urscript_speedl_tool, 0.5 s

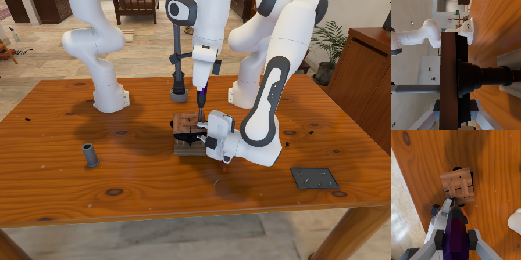R 22 353 685, -12 99 2, 13 -1 99, 32. L 25 536 660, -88 -1 47, 0 100 2, 34. Camera 669, 1 63 78, 100 -1 0

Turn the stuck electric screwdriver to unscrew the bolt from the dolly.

speedl(in_tool([0.000, 0.000, 0.000, 0.00, 0.00, 0.00]), a=5) # right
rq_move(251) # right
speedl(in_tool([0.000, 0.000, 0.000, 0.00, 0.00, 0.00]), a=5) # left
rq_move(255) # left
